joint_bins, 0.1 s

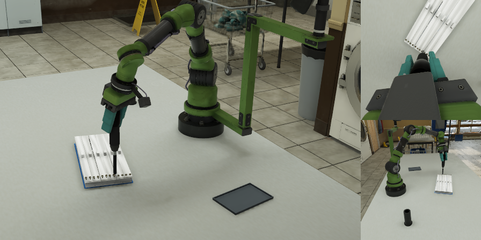R joints -45 33 -17 75 -34 87 67, 442 217 950, 15 -26 -95, -86 -50 0, 36. Camera 950 1445 1538, -47 -79 -40, -87 50 3

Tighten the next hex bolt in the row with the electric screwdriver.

128 128 128 128 128 128 128 0
